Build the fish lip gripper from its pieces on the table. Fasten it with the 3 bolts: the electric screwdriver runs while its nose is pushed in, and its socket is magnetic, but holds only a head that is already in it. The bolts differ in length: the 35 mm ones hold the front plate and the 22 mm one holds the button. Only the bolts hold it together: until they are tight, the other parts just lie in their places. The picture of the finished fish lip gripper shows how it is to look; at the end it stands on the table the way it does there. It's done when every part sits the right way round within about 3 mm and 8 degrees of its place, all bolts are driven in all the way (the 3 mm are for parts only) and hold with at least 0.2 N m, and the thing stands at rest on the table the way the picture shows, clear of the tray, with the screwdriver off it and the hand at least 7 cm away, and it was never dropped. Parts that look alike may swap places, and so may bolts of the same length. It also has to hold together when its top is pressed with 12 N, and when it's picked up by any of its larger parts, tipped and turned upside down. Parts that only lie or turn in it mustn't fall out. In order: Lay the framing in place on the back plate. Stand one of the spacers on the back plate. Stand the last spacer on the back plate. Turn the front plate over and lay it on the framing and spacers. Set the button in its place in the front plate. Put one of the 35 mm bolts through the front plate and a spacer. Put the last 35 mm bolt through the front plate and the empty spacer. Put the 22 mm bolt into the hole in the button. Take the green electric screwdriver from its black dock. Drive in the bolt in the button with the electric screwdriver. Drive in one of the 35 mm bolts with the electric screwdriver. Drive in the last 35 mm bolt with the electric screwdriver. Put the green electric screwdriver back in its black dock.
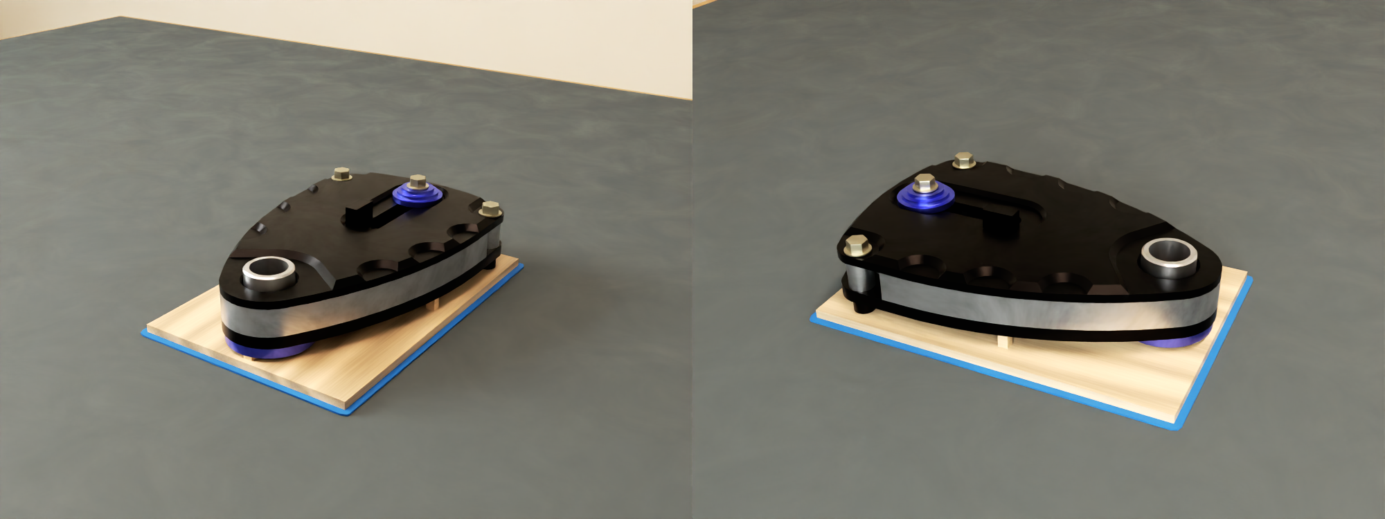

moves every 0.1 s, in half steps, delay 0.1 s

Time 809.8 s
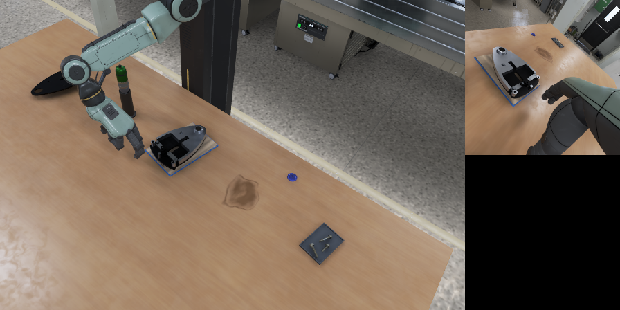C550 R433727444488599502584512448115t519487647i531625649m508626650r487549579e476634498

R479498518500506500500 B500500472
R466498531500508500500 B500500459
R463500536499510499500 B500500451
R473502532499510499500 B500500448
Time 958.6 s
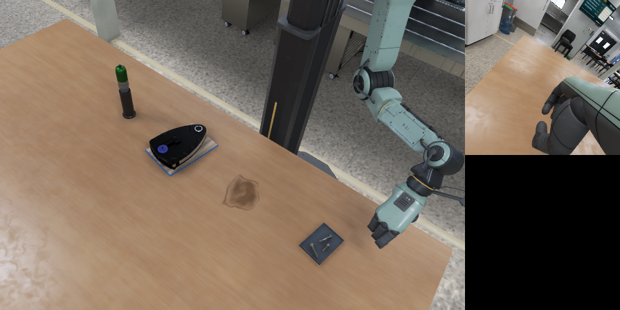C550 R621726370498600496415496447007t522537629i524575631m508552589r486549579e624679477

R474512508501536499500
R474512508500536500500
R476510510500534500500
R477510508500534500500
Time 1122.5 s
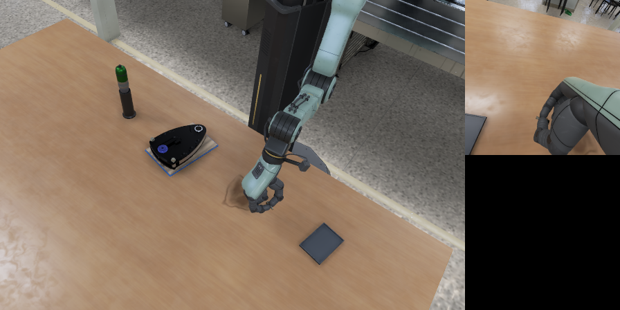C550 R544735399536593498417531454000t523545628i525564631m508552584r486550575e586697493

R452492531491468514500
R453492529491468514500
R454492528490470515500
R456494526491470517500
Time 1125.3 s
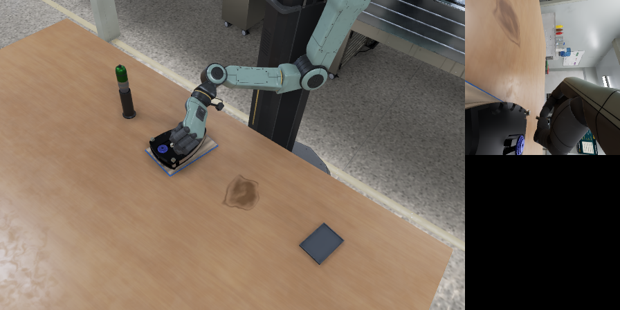C550 R468726441423555468528484405000t523545628i525564631m508552584r486550575e582699512

R466512522504496527500
R476516515503498520500
R487518510503500511500
R496516504501500504500
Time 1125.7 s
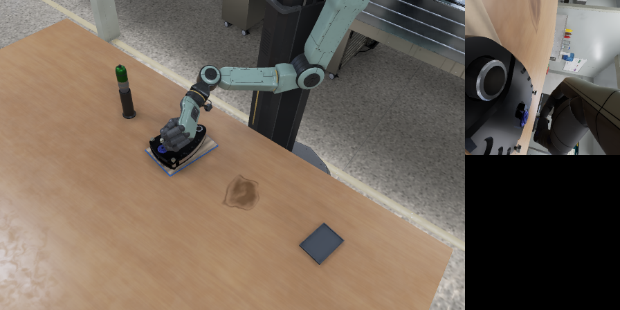C550 R461728446415542466533491406000t523545628i525564631m508552584r486550575e581699512

R500510500
R500504500
hold
R500500500
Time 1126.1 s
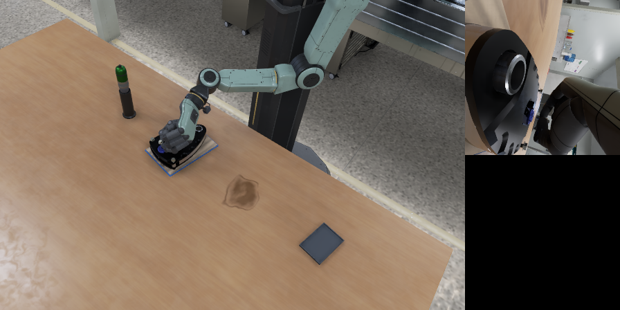C550 R460730446415541466533492406000t523545628i525564631m508552584r486550575e581699512

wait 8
Rt499501499
hold
hold
hold
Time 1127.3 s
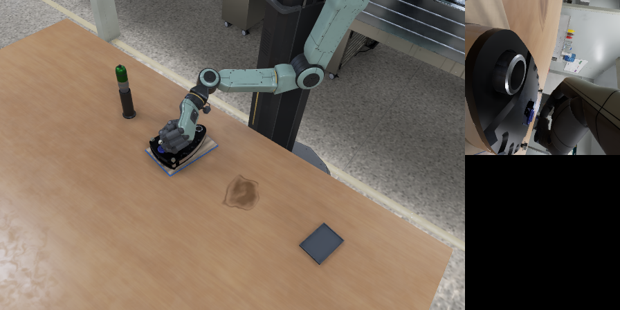C550 R460730446415541466533492406000t522545628i525564631m508552584r486550575e581699512

hold
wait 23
Rt501502500
hold
hold
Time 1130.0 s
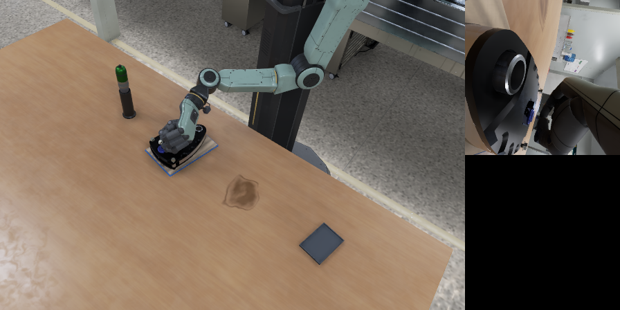C550 R460730446415541466533492406000t522545628i525564631m508552584r486550575e581699512

Rt500501499
hold
hold
hold
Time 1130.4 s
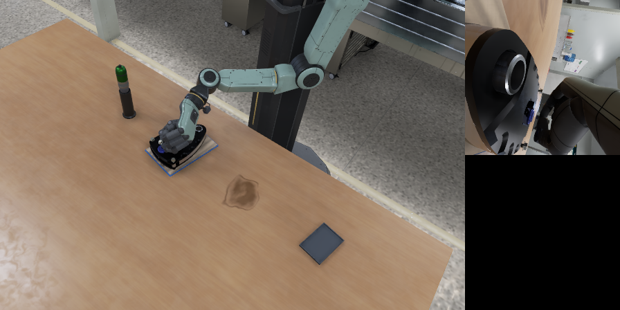C550 R460730446415541466533492406000t522545628i525564631m508552584r486550575e581699512

hold
hold
hold
hold
hold
hold
hold
hold
hold
hold
hold
hold
hold
hold
hold
hold
hold
hold
hold
hold
hold
hold
hold
hold
hold
hold
hold
hold
hold
hold
hold
hold
hold
hold
hold
hold
hold
hold
Rt500502499
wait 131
R500502500500500494500
R499504499502500490500
R497504500502500487500
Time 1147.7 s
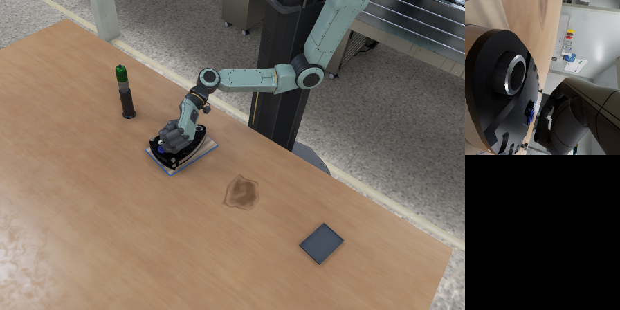C550 R460730446416543467533491406000t522545628i525564631m508552584r486550575e580698512

R497504500502500487500
R497504500502500490500
R499504499500500497500
R499504499499500504500
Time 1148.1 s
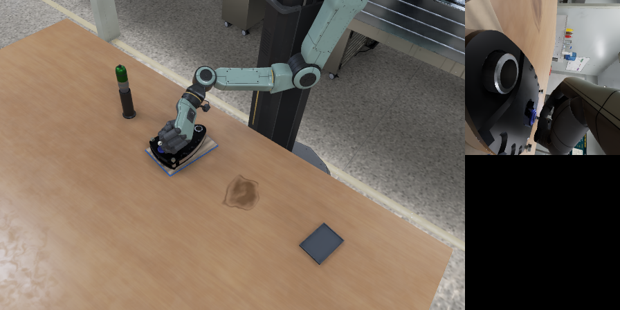C550 R460732446420550467532490406000t522545628i525564631m508552584r486550575e577698512

R500506500497500508500
R501506501493500515500
R504506501491500523500
R504506501490500527500t500501500
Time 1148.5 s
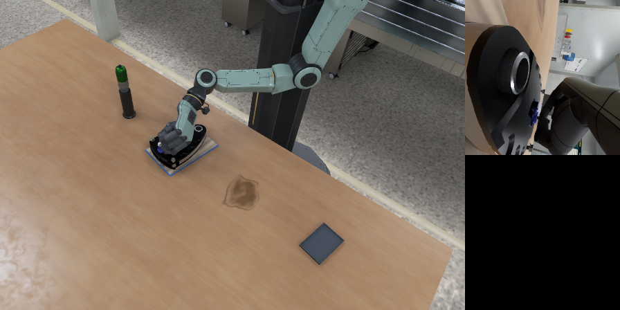C550 R460732446416541465533489406000t522546628i525563631m508553584r486550575e580699512

R503504503491500525500
R503504503491500520500t500499500i500501500
R501502501494500514500i500503500m500500501r500500501
Rt500498500i499504500
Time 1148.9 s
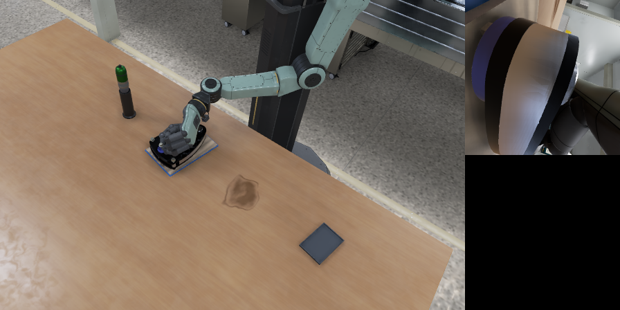C550 R460732446410524463535488407000t522545628i525564631m508553584r486550575e583699513

Rt500496500i499505500m500500502r500499502
Rt500494500i499506500m500500502r500499502
Rt500493501i499507500m500500503r500499502
Rt500496501r500500502
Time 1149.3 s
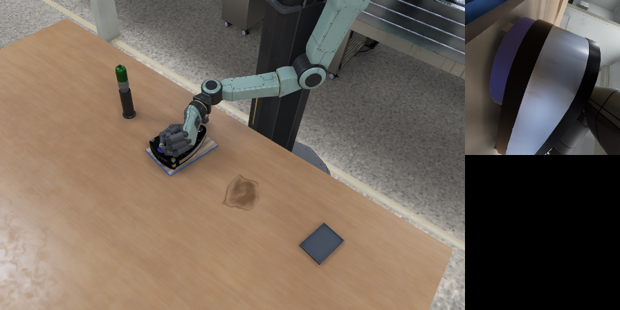C550 R460732446410522463535489407002t522540628i524570631m508552587r486549577e583699513

Rt500499500m500500502
Rt500501500r500500501
hold
R503498500
R508490503
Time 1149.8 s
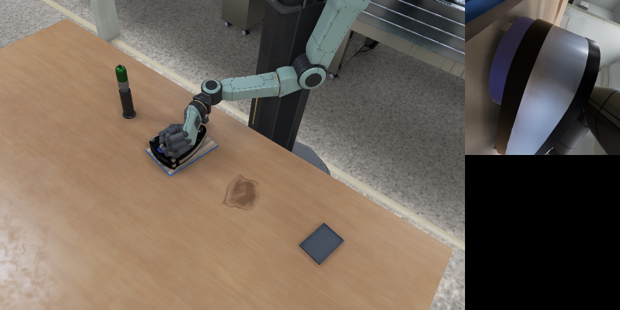C550 R460732446410522463535489407006t522539629i524574631m508552589r486548579e583699513

R514482506500500497500
R517468506501500493500
R517452506506500489500
R511454506506500489500
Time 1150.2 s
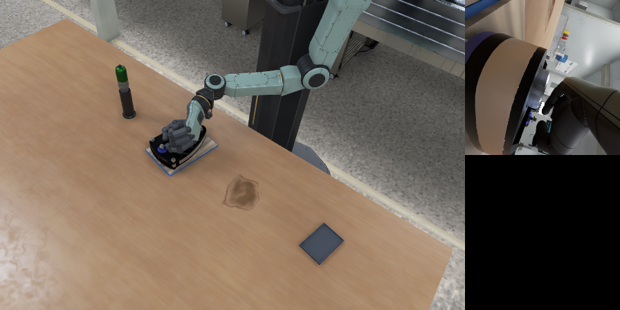C550 R464725447411528463535489407006t522539629i524574631m508552589r486548579e587700514

R506468503503500489500
R503482500
hold
hold
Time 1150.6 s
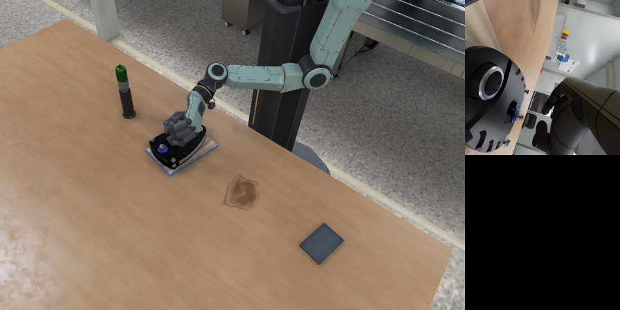C550 R465721448413533464534489407006t522539629i524574631m508552589r486548579e587700514

hold
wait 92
Rt500499502i500502503m500500502
Rt501489511i499513513m499502516
Rt501471519i500533519m498515540
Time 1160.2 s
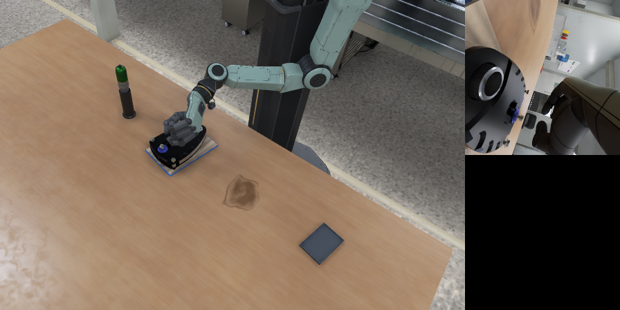C550 R465721448413533464534489407011t522535633i523579637m508552595r486548579e587700514

Rt500460516i505542513m499551553
Rt498463507i507530505m501567540
Ri506512500m502552516
Rt498491499i503506499m501526502
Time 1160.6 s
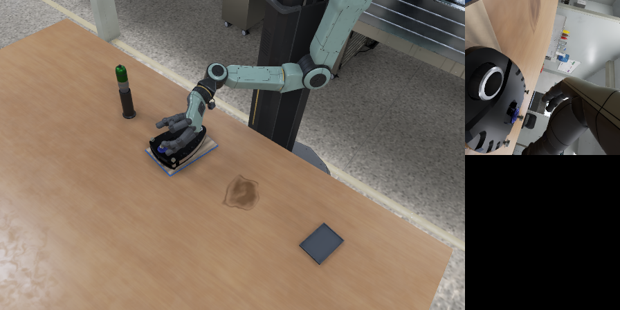C550 R465721448413533464534489407110t521490648i529622650m508617651r486548579e587700514

Rt498497499
hold
hold
hold
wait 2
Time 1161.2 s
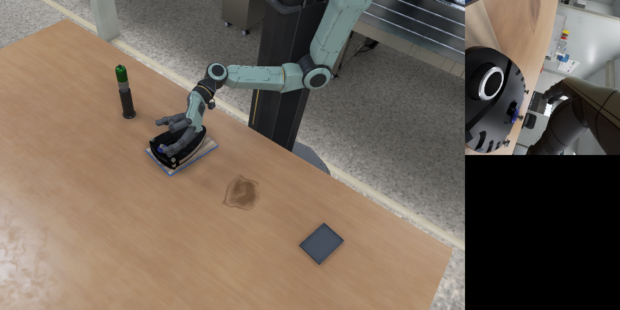C550 R465721448413533464534489407115t519487648i530626649m508626650r486548579e587700514

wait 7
Rt500505501i500497501m500499499
R500498503499502499500t500508501i500493501m500496499
R496494504497506497500t500510501i500490501m500493500
R493488507493512496500t500510500i500490500m500491500
R489484511490518493500t500510500i500491500m500490500
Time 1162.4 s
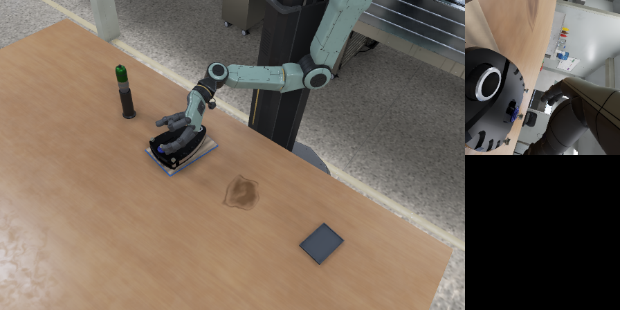C550 R464720449412534467529485406098t519499649i530614650m508618650r486548579e588700514

R486480514487524490500t500511500i501490500m500489500
R483474517486528489500t500511500i501490500m500489500
R483472520483530489500t500511500i500490500m500489500
R481474521482530487500t500510500i500490500m500490500
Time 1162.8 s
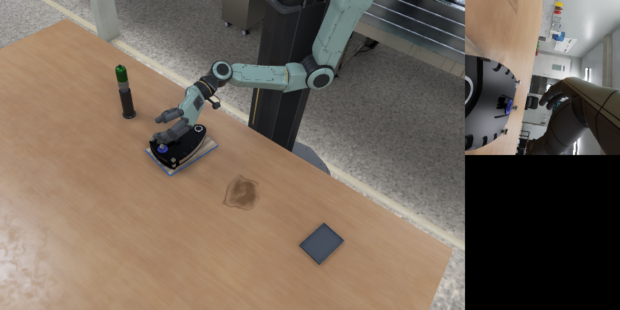C550 R459715453410539482508473404070t519513649i531601650m508604650r486548579e591700514

R481474521483530486500t500502500i500496500m501490500
R483472520485530487500t500502500i500496500m501495500
R483476520483528489500t500502500i500497500m500495500
R483478520485528490500
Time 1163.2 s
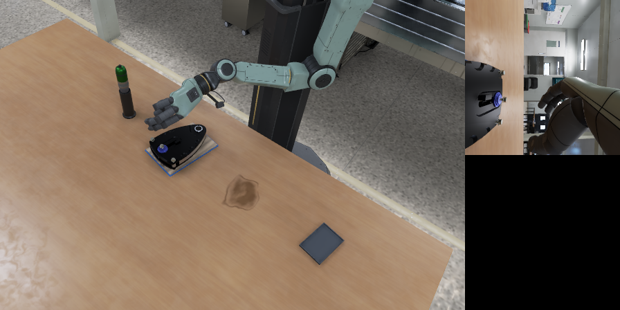C550 R455710459412548497483462409058t519518649i531594650m508595650r486548579e591700514

R486478514487524490500t501504500i500497500m500497500
R489482511490518493500t501511499i499494499m500494499r500500497
R490488510492516494500t500501500i500500499m500501500r500500501
R490488510492516494500t500497500i500502500m500502500
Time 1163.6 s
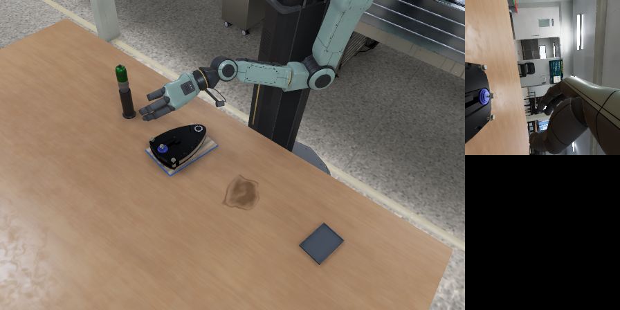C550 R452707463416553506466456417046t520525648i530590650m508590649r486548578e590700513

R490488510492516494500r500500502
R490488510492516494500
R490488510493516493500t500499500
R490486510492514491500
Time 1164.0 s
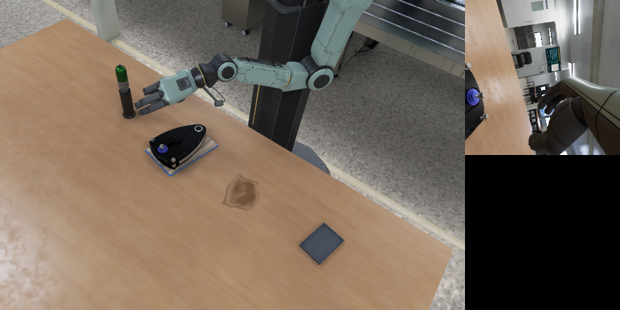C550 R450704466420558513454453424054t520520649i531593650m508593650r486548580e588700512

R486484514489520491500
R481480518486526489500
R479478518485528487500
R480480520485528487500
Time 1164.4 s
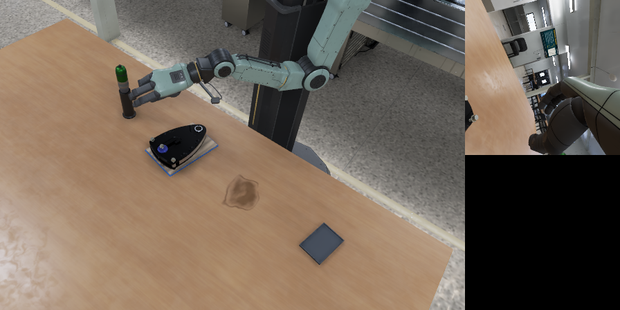C550 R446701470428567520438451439054t520520649i531593650m508593650r486548580e583699510

R480480520485528487500
R479478521485530487500
R479476521485532487500
R479478521485530487500
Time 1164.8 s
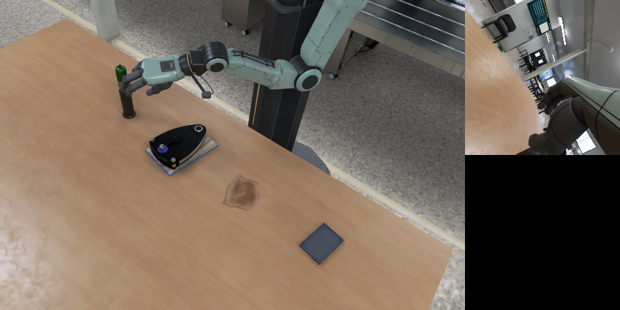C550 R442697476441576526421452462054t520520649i531593650m508593650r486548580e575697507

R479480521485528487500
R479482521485528487500
R479480521485530487500
R477480522485530487500
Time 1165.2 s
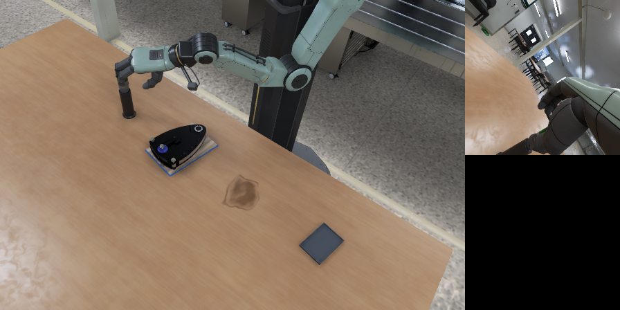C550 R438693481455585528411457487054t520520649i531593650m508593650r486548580e564693503

R479480524485530487500
R477480525485530487500
R477480525485530487500
R479482524485530487500
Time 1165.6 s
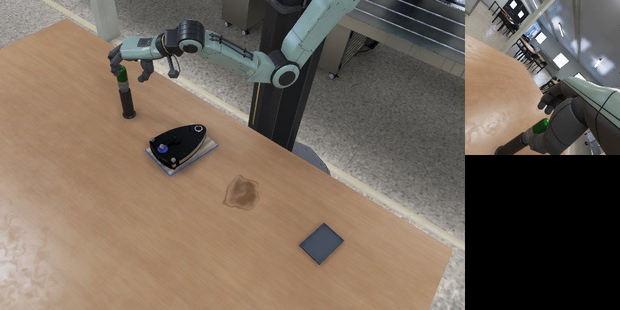C550 R434690487470592526407466513054t520520649i531593650m508593650r486548580e553688500

R480482522485528487500
R480484522485528487500
R479484524485528487500
R477484525485528487500
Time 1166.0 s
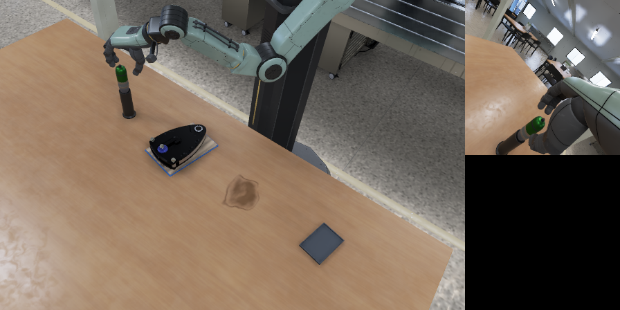C550 R430687492484597519410478537054t520520649i531593650m508593650r486548580e541680498

R477484525483530486500
R479486524483530486500
R480492522486526489500
R484502521487522490500
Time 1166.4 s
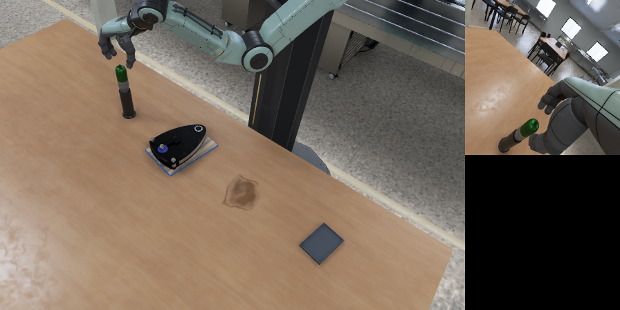C550 R427685497498600509419493558054t520520649i531593650m508593650r486548580e530671498

R490510515492516491500
R494518508496510496500
R497520503
R500516500
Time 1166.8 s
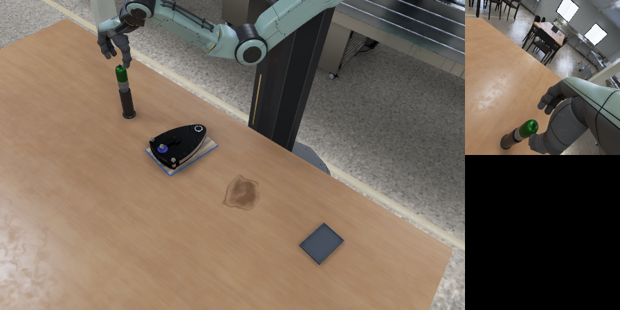C550 R425688499502600504424499565054t520520649i531593650m508593650r486548580e527668499

R500510500
hold
hold
hold
hold
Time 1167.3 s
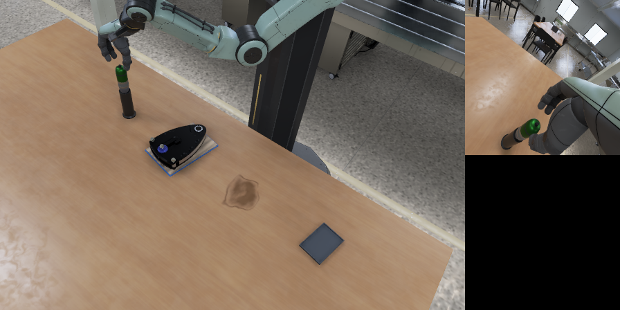C550 R425690499502600504424499565054t520520649i531593650m508593650r486548580e528669499

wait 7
R501502501
R501506501
R500510500
R500516500
R501524499
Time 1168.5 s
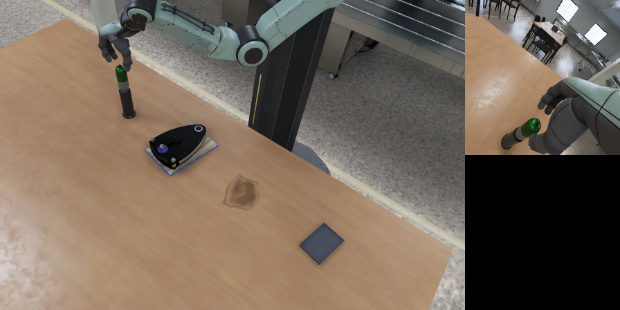C550 R425691499502600504424499565054t520520649i531593650m508593650r486548580e528670499

R503532500
R501538501
R500542500
R500540500
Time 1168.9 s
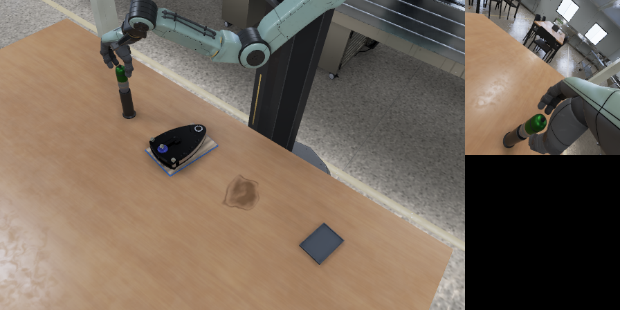C550 R426698499502600504424499565054t520520649i531593650m508593650r486548580e530671500

R500534500
R501528501
R500518500
R500510500
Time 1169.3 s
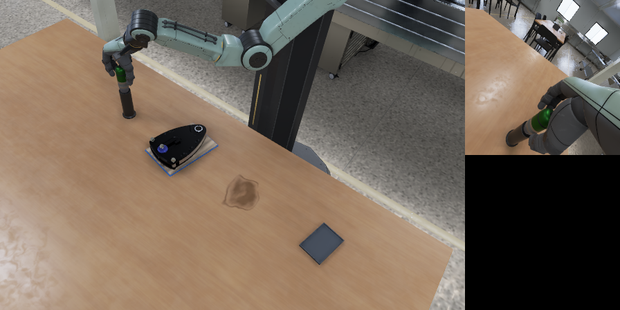C550 R426706499502600504424499565054t520520649i531593650m508593650r486548580e532674500

hold
hold
Rt500502500i500498500m500499500
Rt500505500i500495500m500496500
Rt500505500i500495500m500495500
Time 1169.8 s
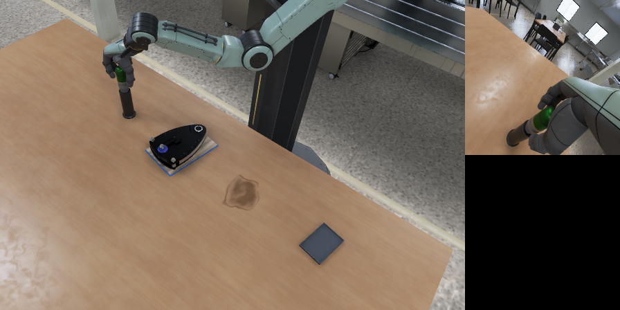C550 R425707499502600504424499565053t520520649i531592650m508592650r486548580e532674500

Rt500504500i500495500m500496500
Rt500504500i500495500m500496500
Rt500504500i500495500m500496500
Rt500504500i500495500m500496500
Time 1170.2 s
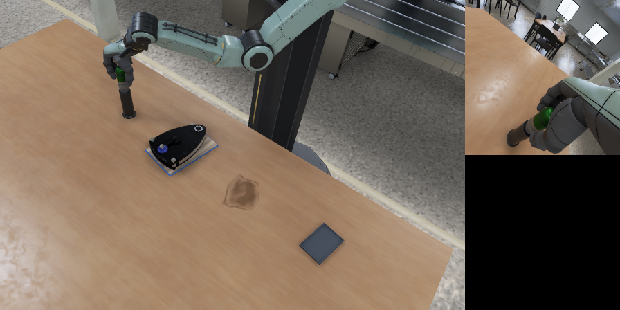C550 R425707499502600504424499565040t520526649i531585650m508586650r486548580e532674500

Rt500504500i500495500m500496500
Rt500504500i500495500m500496500
Rt499504500i500495500m500496500
Rt499500500i500499500m500496500
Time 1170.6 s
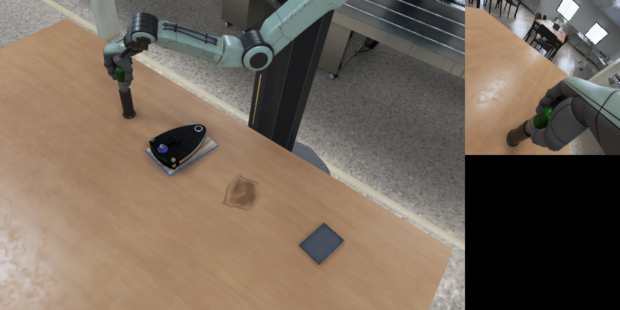C550 R425707499502600504424499565031t520530649i531579650m508581650r486548580e532674500

Rm500496500
Rt500507499i500495499m500499500
Rt502521495i499489497m500494497r500500497
Rt503532490i498484495m499488495r500500496
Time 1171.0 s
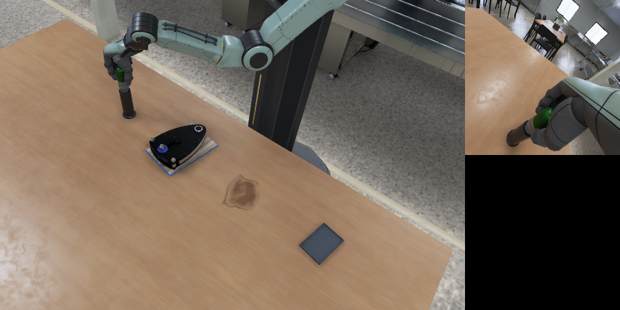C550 R425707499502600504424499565029t519531649i531578650m508579650r486548580e532674500

Rt504535488i497482494m499485494
Ri497481494m499484494r500500497
Rr500500497
R501498501r500500497
